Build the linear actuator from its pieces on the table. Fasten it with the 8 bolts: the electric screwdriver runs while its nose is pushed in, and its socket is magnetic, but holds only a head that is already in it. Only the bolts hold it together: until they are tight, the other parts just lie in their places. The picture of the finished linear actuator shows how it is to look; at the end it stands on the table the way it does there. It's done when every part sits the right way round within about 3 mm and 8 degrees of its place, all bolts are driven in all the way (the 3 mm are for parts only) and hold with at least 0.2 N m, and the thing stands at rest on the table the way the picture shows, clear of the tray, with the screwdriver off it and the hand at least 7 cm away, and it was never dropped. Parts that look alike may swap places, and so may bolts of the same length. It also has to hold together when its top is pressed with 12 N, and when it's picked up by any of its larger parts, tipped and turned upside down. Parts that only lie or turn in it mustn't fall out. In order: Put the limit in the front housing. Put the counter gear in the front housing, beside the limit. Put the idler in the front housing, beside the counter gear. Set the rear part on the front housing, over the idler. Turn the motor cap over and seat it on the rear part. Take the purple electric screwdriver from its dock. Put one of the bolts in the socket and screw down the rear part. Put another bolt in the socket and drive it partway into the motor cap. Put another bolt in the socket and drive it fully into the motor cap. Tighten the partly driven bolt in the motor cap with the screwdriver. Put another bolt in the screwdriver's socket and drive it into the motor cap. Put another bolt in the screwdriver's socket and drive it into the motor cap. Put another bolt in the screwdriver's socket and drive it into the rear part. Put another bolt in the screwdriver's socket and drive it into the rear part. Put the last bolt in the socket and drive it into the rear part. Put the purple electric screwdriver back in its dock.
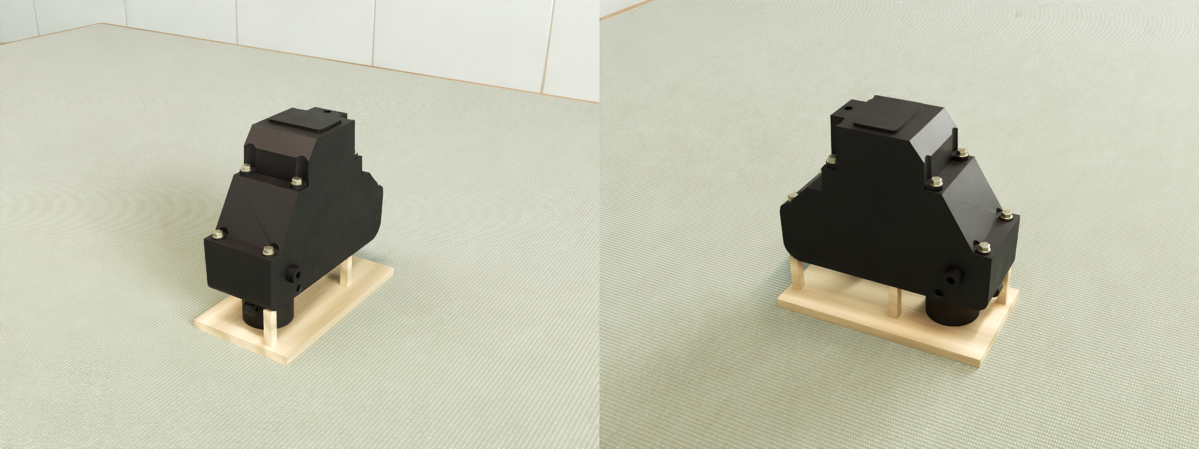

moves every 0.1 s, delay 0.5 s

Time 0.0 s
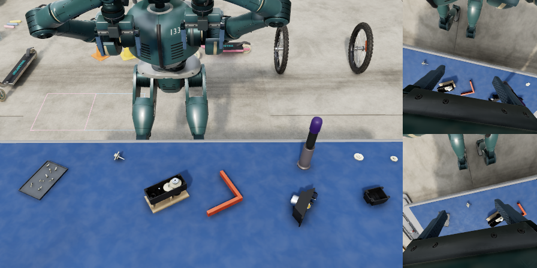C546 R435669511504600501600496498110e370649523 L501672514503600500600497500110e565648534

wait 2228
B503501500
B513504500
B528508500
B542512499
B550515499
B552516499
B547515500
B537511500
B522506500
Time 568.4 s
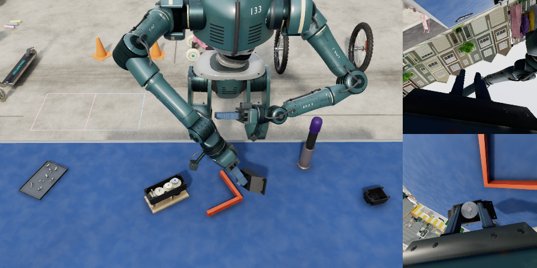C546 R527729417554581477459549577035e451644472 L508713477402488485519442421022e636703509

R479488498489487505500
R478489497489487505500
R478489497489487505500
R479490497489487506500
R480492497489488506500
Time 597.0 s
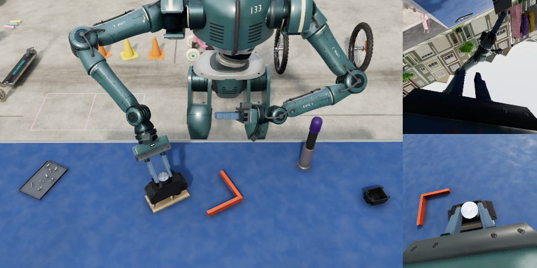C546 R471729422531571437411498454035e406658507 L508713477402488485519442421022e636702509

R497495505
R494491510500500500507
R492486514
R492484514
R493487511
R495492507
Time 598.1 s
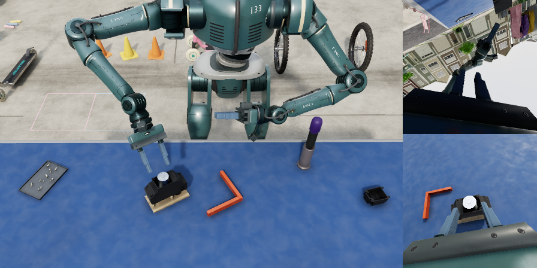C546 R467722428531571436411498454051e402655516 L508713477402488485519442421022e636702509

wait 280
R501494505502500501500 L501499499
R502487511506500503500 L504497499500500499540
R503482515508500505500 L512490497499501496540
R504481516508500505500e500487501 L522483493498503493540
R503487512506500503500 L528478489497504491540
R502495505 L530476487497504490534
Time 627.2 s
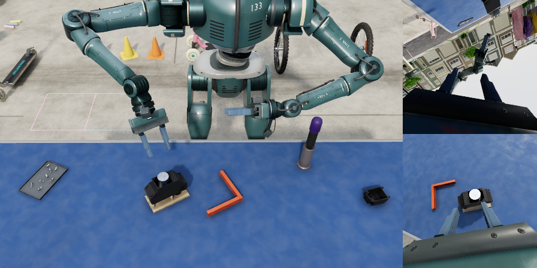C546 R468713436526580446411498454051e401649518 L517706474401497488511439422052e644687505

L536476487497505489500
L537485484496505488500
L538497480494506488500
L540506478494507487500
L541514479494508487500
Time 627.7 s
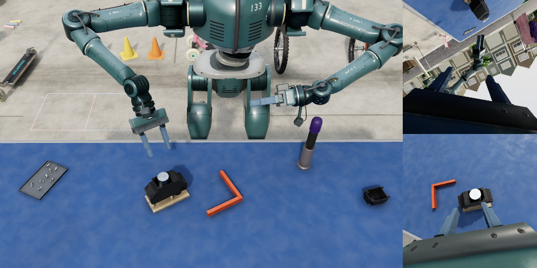C546 R469713436526580446411498454051e401649518 L538691467402518496491433426077e655658506

L542517479493508487500
L543518478493508486500
L542517477493508486500
L541516477493509486500
L541515477493509486500
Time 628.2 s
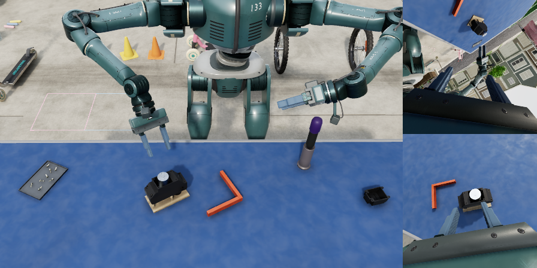C546 R469713436526580446411498454051e401649518 L560688457409540503468431435077e658646511

L541516476493508487500
L541518476493508487500
L542519475493508486500e487496483
Re500500500 L541518476493508486500
L540516478493508486500
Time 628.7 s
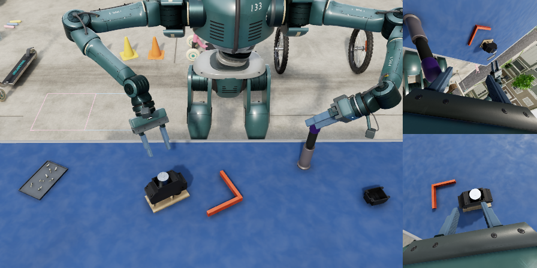C546 R469713436526580446411498454051e401649518 L584698445423563509442436451077e655645507

L538522482493506486500
L536530485495504486500
L532535489496503486500
L529540492497501485500
L527542495497500485500
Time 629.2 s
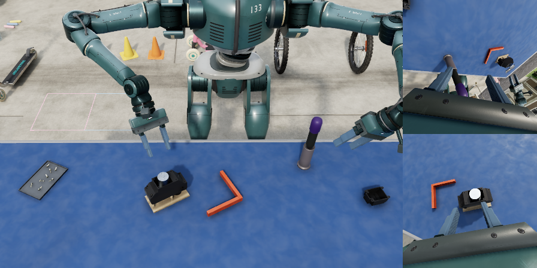C546 R468713436526580446411498454051e401650518 L608707431442581510421448468077e649643498

L526542497497500485500
L526541497497500485500e497516496
Re500500500 L526540495497499485500
L525538495497499486500
L523535496497500488500
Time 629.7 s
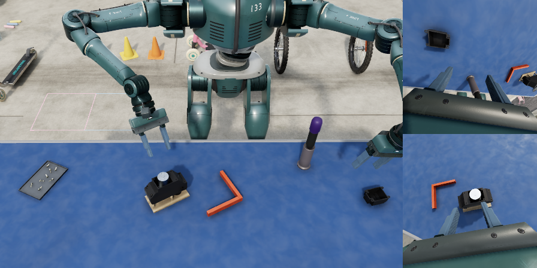C546 R469713436526580446411498454051e401649518 L628725424466594506408468477077e645646493

L517526498498500491500
L508513498499500495500
L503505499
hold
hold
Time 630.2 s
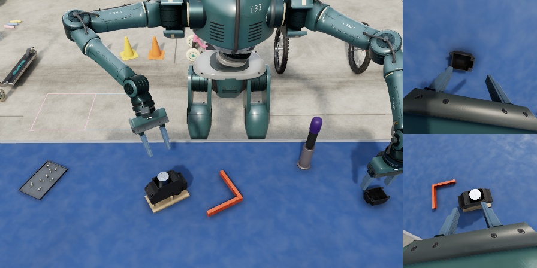C546 R469713436526580446411498454051e401649518 L643747422492600501403493477077e642654489

hold
hold
hold
hold
hold
hold
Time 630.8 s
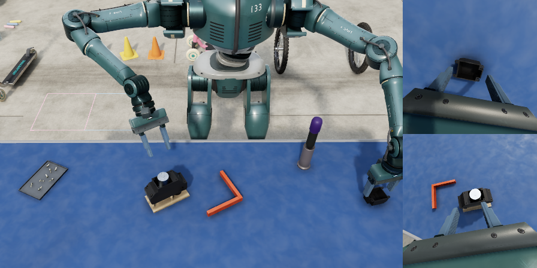C546 R469713436526580446411498454051e401649518 L647752421499600499403498477077e640658487

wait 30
L500502500
L500505499
L500510500499499500500
L501515501499499501500
L501515501
L499512500
L499508500
L500505500
L501503499
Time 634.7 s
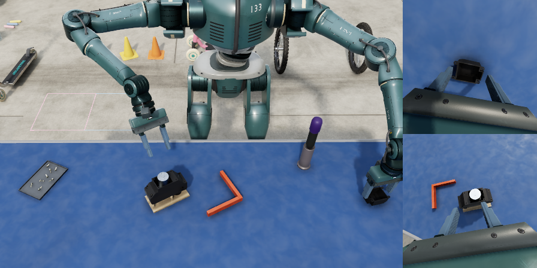C546 R468713436526580446411498454051e401649518 L647755421498600499403498477077e639659487

hold
hold
L500500500500500500495
hold
L500500500500500500495
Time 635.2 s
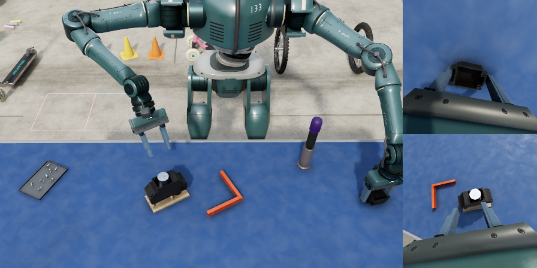C546 R469713436526580446411498454051e401649518 L647760421498600498403497477077e637663486

hold
L500500500500500500495
hold
L500500500500500500495
hold
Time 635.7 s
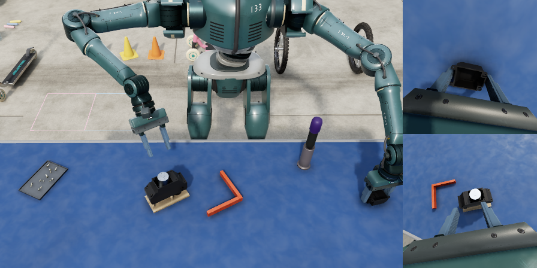C546 R469713436526580446411498454051e401649518 L647761421498600498403497477068e637664486

L500500500500500500495
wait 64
R502499500 L500498500
R504498501500500498512 L500495500
R510496501500500494500 L500487500
R515494502499500489500 L499479500
R521493503499500486500 L495474500501500501500
R524492503499500484500 L489473500503500503500
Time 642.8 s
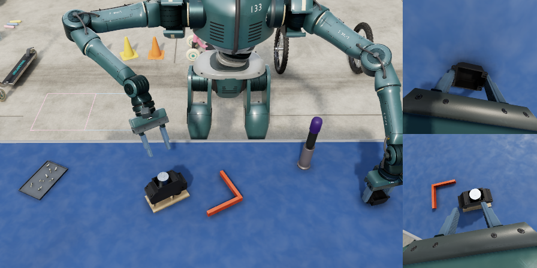C546 R469713436526580446411498454051e401649518 L647761421498600498403497477063e637664486

R525491502499500482500 L477476502505500506500
R524490502499500482500 L465481506507499509500
R524490503499500483500 L457483509509499512500
R525490503499500483500 L455483510510499513500
R524490503499500482500 L453484511510499513500
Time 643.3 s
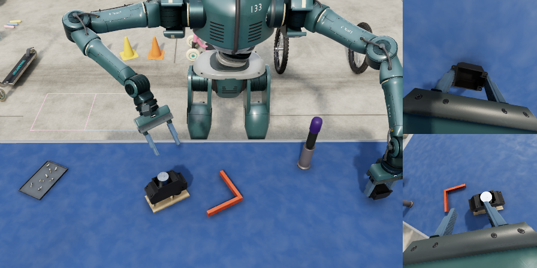C546 R475710437537575445412510454063e401650519 L646752421497600499403497477063e640658488

R523490504498500482500 L452483511510499514500
R522490504498500483500 L451482510510499514500
R522490505499500483500 L452482509510499513500
R522491505499500484500 L455483508510500512500
R520492505499500484500 L458483508509500512500
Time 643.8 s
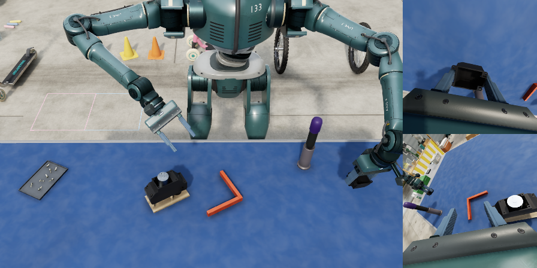C546 R489705438561556444421540454063e401653518 L624741426478596514405482473063e639654486

R520490504499500484500 L458483508509499512500
R520489503499500484500 L457483509510499513500
R521490502499500483500 L455484508510499513500e488504492
R521490502498501482500 L455484508509499513500
R519490502498501483500 L454482507509499513500
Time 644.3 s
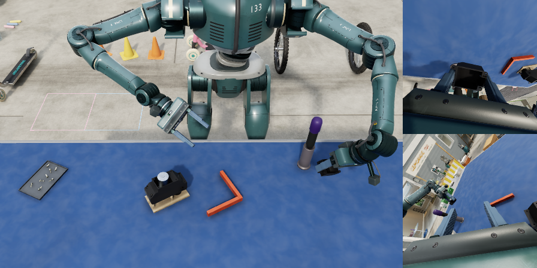C546 R500699441575532443437562453063e402663518 L597731432455584531412465467063e635655483

R517490503499500486500 L454481506510499513500
R513494502499500490500e514523504 L455481506510499513500
R507497500500500494500 L454480507510499513500
R503499500 L455480507510499513500
L456481507510499514500
